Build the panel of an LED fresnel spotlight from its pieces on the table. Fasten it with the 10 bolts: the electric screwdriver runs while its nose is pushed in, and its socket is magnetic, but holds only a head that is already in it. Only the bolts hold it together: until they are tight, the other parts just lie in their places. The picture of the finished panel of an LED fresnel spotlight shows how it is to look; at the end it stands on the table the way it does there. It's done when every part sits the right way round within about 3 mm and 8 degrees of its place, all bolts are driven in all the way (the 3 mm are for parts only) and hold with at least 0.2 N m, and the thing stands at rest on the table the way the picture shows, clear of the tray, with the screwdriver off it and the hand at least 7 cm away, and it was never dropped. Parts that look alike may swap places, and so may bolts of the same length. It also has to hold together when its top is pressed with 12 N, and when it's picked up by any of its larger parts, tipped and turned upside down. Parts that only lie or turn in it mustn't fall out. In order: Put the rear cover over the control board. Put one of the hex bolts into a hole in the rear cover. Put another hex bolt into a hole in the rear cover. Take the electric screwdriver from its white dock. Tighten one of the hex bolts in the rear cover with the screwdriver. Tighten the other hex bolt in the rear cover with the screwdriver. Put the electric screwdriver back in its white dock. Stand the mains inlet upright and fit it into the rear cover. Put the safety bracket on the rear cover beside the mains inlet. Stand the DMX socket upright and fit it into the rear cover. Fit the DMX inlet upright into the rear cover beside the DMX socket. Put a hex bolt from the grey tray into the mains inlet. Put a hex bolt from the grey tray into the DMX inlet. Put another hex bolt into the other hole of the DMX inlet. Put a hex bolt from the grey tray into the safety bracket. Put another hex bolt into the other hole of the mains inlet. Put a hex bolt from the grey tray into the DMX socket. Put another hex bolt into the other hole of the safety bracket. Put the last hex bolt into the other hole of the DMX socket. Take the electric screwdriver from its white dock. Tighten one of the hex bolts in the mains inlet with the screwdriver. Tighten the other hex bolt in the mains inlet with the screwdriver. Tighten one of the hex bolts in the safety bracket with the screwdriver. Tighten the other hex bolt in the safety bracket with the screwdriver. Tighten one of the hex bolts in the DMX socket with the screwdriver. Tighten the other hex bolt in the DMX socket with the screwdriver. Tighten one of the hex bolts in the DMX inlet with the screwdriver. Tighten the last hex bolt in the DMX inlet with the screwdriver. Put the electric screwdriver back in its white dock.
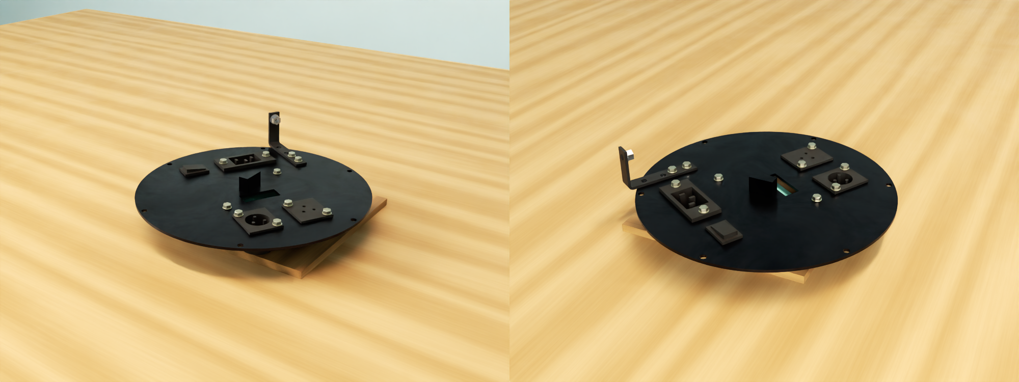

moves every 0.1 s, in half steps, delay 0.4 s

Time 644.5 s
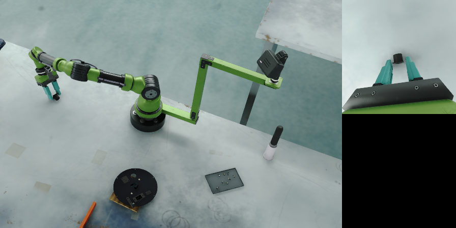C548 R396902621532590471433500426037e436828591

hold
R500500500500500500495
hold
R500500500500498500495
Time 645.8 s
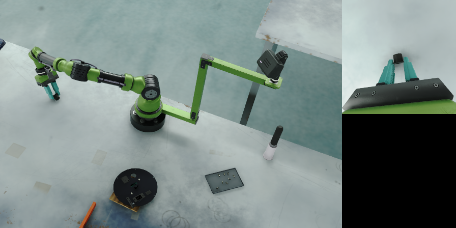C548 R396902621532590471433500426025e436828591

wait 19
R500492500
R500478500e502494494
R501468496503500503500
R503472493514502509500
R505482487525502518500
R507494481538504530500
R509502478546504537500e555490356
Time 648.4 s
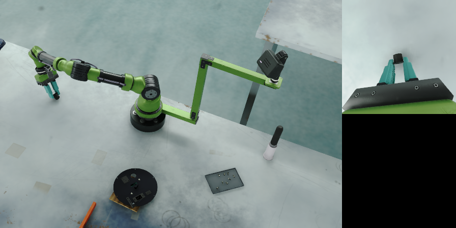C548 R396900621532590471433500426025e436827591

R507502475549506540500
R507502475550506543500
R507498475550506543500e588552365
R507496475547506544500
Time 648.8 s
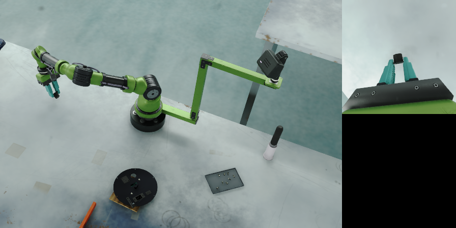C548 R397896618519597487432503427025e442821575

R508494473547506546500
R510494474545504545500e612618410
R510492474544504542500
R507494477539502538500
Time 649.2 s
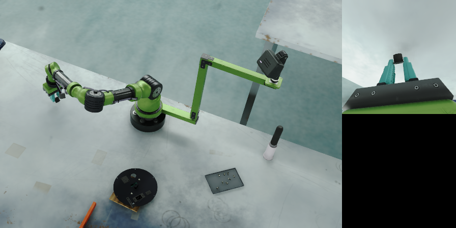C548 R399896613488597523427506432025e458827544

R505500482529502530500
R504510489518500520500
R502522494
R501526498e506508500
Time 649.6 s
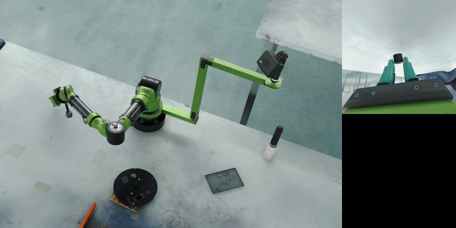C548 R401895607460575553422503437025e482850525

R501522498
R501514498
hold
R500502500
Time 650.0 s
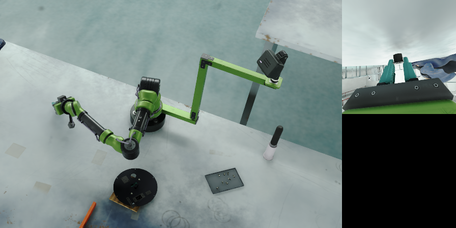C548 R402895605449559563422500437025e494867523

hold
hold
hold
hold
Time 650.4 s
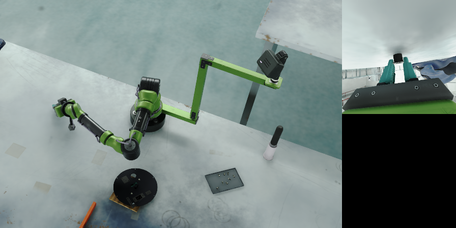C548 R402899605449559563422500437025e494868523

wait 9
R500502500500502500514
R500502500500502500513
hold
hold
hold
hold
hold
